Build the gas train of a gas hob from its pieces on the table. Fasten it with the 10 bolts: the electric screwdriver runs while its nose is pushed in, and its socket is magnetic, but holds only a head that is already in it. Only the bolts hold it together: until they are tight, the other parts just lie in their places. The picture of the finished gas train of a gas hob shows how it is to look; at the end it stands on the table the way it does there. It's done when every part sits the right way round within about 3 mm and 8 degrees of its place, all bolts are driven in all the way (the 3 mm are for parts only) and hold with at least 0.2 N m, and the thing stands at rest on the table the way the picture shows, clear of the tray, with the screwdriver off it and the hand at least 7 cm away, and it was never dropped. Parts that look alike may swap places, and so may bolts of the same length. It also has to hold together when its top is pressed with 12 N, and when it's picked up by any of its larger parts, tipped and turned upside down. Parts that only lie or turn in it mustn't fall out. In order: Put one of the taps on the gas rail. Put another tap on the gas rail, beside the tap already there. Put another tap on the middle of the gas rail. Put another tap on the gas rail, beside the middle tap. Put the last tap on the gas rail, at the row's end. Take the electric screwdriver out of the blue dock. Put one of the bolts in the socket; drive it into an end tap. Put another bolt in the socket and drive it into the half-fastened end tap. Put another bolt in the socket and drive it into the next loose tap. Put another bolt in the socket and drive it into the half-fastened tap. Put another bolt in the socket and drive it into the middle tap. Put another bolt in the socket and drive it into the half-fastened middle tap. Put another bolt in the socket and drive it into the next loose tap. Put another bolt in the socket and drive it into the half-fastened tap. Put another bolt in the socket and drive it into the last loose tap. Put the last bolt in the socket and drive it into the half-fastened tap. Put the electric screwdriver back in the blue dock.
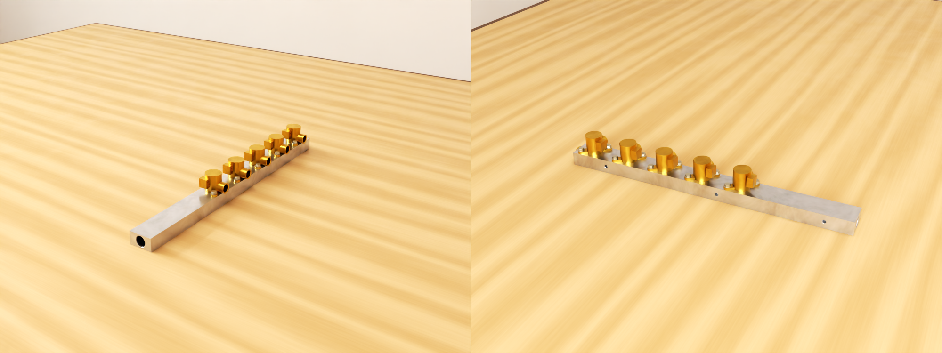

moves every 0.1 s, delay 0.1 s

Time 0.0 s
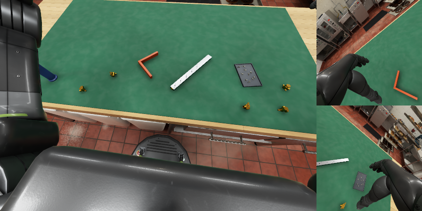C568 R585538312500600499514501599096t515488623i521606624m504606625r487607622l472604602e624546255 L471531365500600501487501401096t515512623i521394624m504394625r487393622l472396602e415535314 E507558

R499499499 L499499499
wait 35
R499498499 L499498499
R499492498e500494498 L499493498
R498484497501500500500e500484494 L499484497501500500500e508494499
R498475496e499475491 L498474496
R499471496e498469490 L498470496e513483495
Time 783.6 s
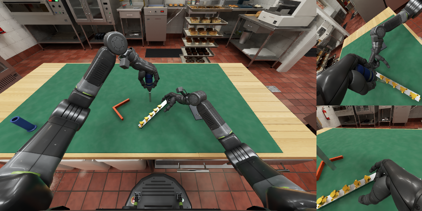C550 R509625356435575485483506598050t516502624i515590626m506544574r490540566l479539559e582610273 L487579350501600500404501473025t514475624i523435625m506434625r490457556l478458550e419575300 E500546

R544502494508488486500t500512483i501489483
R546503493509488486500t501510487i502491490
R546503493509487486500t502511493i502490496
R546502493509487485500t501510498i501490499
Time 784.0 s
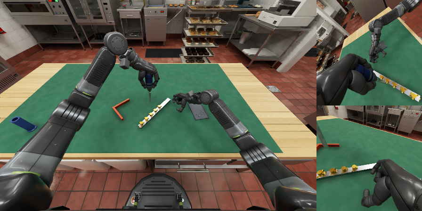C550 R527627354453587486468498595028t516517607i517575608m506544574r490540566l479539559e594604272 L487579350501600500404501473025t514475624i523435625m506434625r490457556l478458550e419575300 E500546

R546501493509487485500t501511500i501488500
R545502492508487485500i501489500
R545503492508488486500i501495500
R544503492509488486500t500504500i500496500
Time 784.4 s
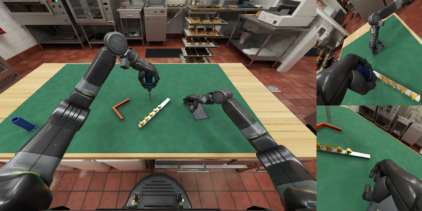C550 R549629352477597491449496586008t517529607i518561608m506544574r490540566l479539559e607597266 L487579350501600500404501473025t514475624i523435625m506434625r490457556l478458550e419575300 E500546

R543505492509488486500t500505500i500499500
R538508493507489487500t500500498i501493498m500500499r500500499l500501499
R531511495505491490500t501507495i502488494m500500497r500500497l500501498
R522512497504494493500t502513492i504484490l501500497
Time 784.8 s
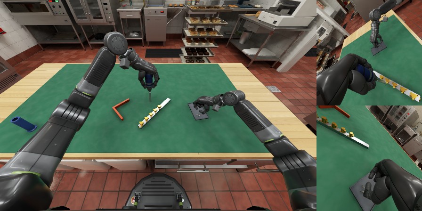C550 R565632350494600499436497577001t518533605i519555606m506544573r490540565l479539558e614593261 L487579350501600500404501473025t514475624i523435625m506434625r490457556l478458550e419575300 E500546

R514513498503496495500t502514493i503489493m500500497r500500497l501500497
R505511498t499497503i498509505m500500502r500500502l500500502
R501508498r500500502
R499503499
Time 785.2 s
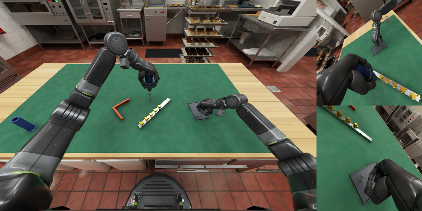C550 R569637349499600502433498574000t518537604i519556606m506544573r490540565l479539558e614593259 L487579350501600500404501473025t514475624i523435625m506434625r490457556l478458550e419575300 E500546

Rt500498502m500500501r500500501
Lt503466487
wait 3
R499499499
hold
Lm501516494
hold
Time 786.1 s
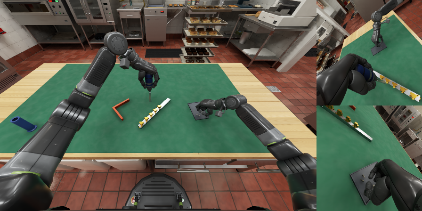C550 R569638349499600502433498574001t518535606i518559608m506544574r490540566l479539559e614594259 L487579350501600500404501473025t515475624i523435625m506434625r490457556l478458550e419575300 E500546

hold
Lm499515494
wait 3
Lt504466487
hold
hold
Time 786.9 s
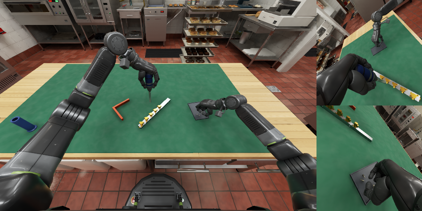C550 R569638349499600502433498574001t518535606i518559608m506544574r490540566l479539559e614594259 L487579350501600500404501473026t515475624i523435625m508434626r490457556l478458550e419575300 E500546

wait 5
Lm498516493
Lt505465486
hold
hold
hold
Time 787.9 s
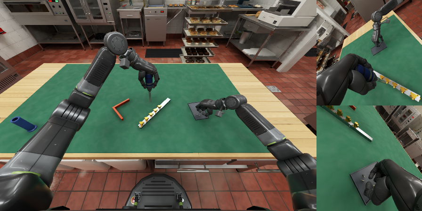C550 R569638349499600502433498574001t518535606i518559608m506544574r490540566l479539559e614594259 L487579350501600500404501473026t515475624i523435625m507434626r490457556l478458550e419575300 E500546

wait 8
Rt500503500i500498500
R496500497t500505498i500496498
R493502494t501510495i502492496m500500497r500500497l500500497
R490506490t502513492i503488493l501500497
R490508489t502514491i503487492m500500497r500500497
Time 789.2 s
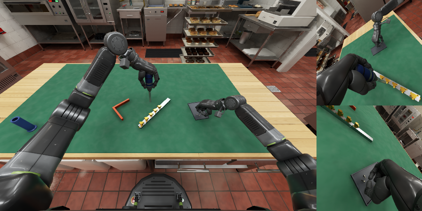C550 R568638348499600502433498575000t518540605i519555606m506543573r490540565l479539559e614594259 L487579350501600500404501473026t515475624i523435625m507434626r490457556l478458550e419575300 E500546

R492509491t502513492m500500497r500500497l501501498
R496509495t502514492i503488493m500500497r500500497l500500498
R499507499i503487493m500500497r500500497l500500498
R502503502t502515491m500500497r500500497l500500498
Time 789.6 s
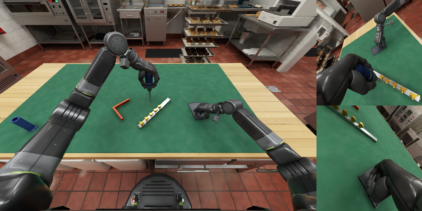C550 R565642345499600502433498574000t518542604i519553605m507544569r490540561l479540555e614596257 L487579350501600500404501473026t515475624i523435625m507434626r490457556l478458550e419575300 E500546

R503500503i503486492m500500497l500501498
R504499504t502516490i503486491m500500497r500501498l500501498
R505499504m500500497l500501498
R505498504t502517489i503485490m500501498r499501499
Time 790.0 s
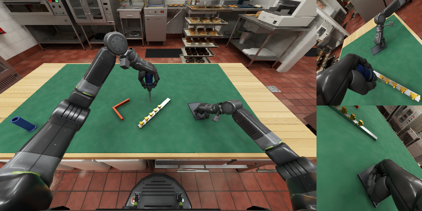C550 R567644347499600502433498574000t518542605i519552606m507544565r491540558l479541552e613596257 L487579350501600500404501473026t515475624i523435625m507434626r490457556l478458550e419575300 E500546

R505498504r499501499l500501499
R504498504m500501499 Lt504466487
R503498503t502512492i502489493m500500502r500500501l500500501 Lm499516493
R502496501t500503497i500497498m500499507r500499506l501498503
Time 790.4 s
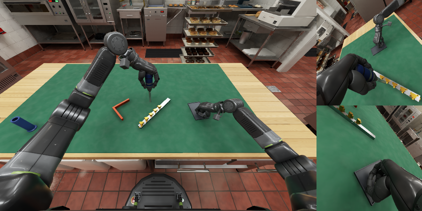C550 R569643349499600502433498574000t518543606i519552607m507545563r490541557l478542551e613596259 L487579350501600500404501473026t515475624i523435625m507434626r490457556l478458550e419575300 E500546

R500490500t500493500i499506501r500499505l500499505
R500485500t500492501i499507501l500499504
R499484500m500500502r500500502
R500487500m500500502r500500502l500500502
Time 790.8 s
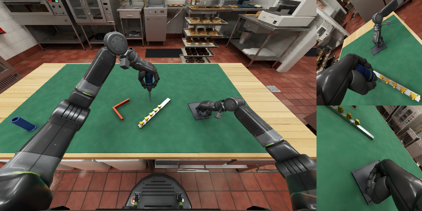C550 R570640349499600502433498574000t518537606i518558608m507544570r490540562l478540556e614594259 L487579350501600500404501473026t515475624i523435625m507434626r490457556l478458550e419575300 E500546

R499492500r500500502
Rm499500502r500500502l500500502
R499498499m499500502r500500502
Rm500500502r500500502
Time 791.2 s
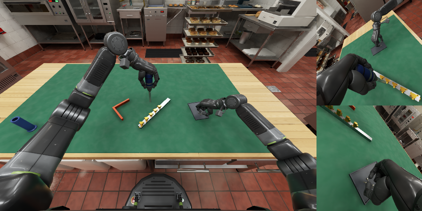C550 R570637350499600502433498574002t518534607i518559608m506543572r490540565l478540558e614594259 L487579350501600500404501473026t515475624i523435625m507434626r490457556l478458550e419575300 E500546

Rm500500502l501499501
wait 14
Li498517494
hold
hold
hold
hold
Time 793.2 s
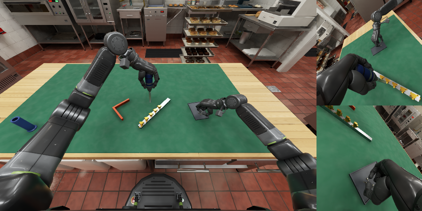C550 R570637350499600502433498574002t518534607i518560608m506543574r490540566l479539559e614593259 L487579350501600500404501473026t515475624i524435625m507434626r490457556l478458550e419575300 E500546

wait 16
R499499499500498500500
R500499500501495500500i500501500 Lt505466487
R500499501501490500500
R500498502500484500500t500499500
R500498503499479500500
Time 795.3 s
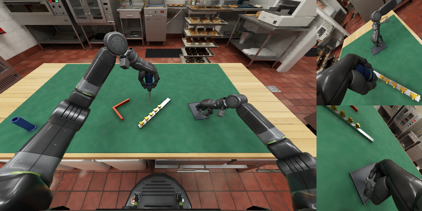C550 R570638350498600502428497570002t518534607i518560608m506543574r490540566l479539559e614593260 L487579350501600500404501473026t516475624i524435625m507434626r490457556l478458550e419575300 E500546

R500499504500474500500 Lt503466487
R500499503500474500500 Lm499516493
R500498503500476500500
R500498502500482500500
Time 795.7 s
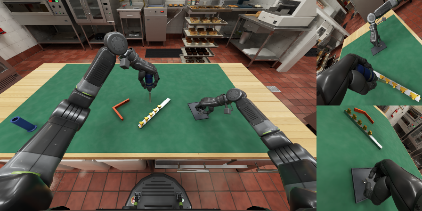C550 R570638352498600501410497543003t518534607i518560608m506543574r490540566l479539559e609592268 L487579350501600500404501473026t516475624i524435625m507434626r490457556l478458550e419575300 E500546

R500499501500487500500
R500499500500493500500
hold
hold
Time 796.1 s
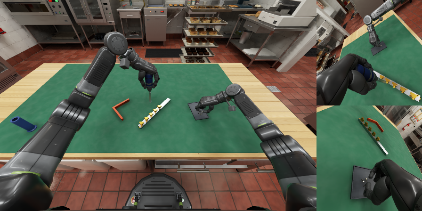C550 R571638352497600500403497524003t518534607i518560608m506543574r490540566l479539559e606591274 L487579350501600500404501473026t516475624i524435625m507434626r490457556l478458550e419575300 E500546

hold
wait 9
Lt502466487
hold
hold
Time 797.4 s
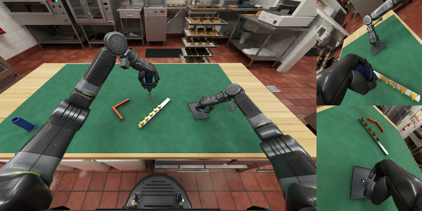C550 R571638353497600500403497524003t518534607i518560608m506543574r490540566l479539559e606591274 L487579350501600500404501473026t516475624i524435625m507434626r490457556l478458550e419575300 E500546

hold
Lt503466487
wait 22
R498500498
R498502497
R498504497
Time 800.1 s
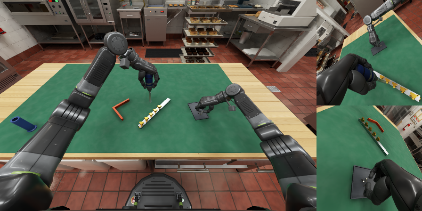C550 R570638352497600500403497524003t518534607i518560608m506543574r490540566l479539559e606591274 L487579350501600500404501473026t515475624i524435625m507434626r490457556l478458550e419575300 E500546

R498504497
R497504497
R497504496
R497504497
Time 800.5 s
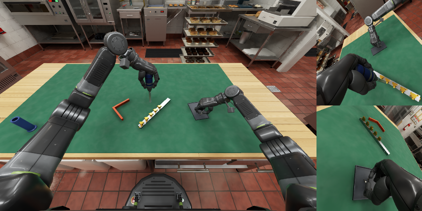C550 R570640351497600500403497524003t518534607i518560608m506543574r490540566l479539559e606592273 L487579350501600500404501473026t515475624i524435625m507434626r490457556l478458550e419575300 E500546

R498504497
R498504498
R499504498
R499504499
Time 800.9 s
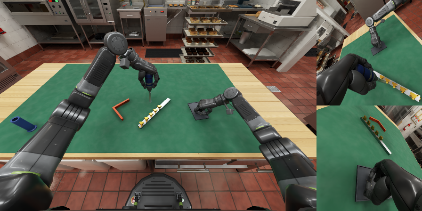C550 R569643351497600500403497524003t518534607i518560608m506543574r490540566l479539559e605593272 L487579350501600500404501473026t515475624i524435625m507434626r490457556l478458550e419575300 E500546

R499504499
R499504499
R500504499
R499498499
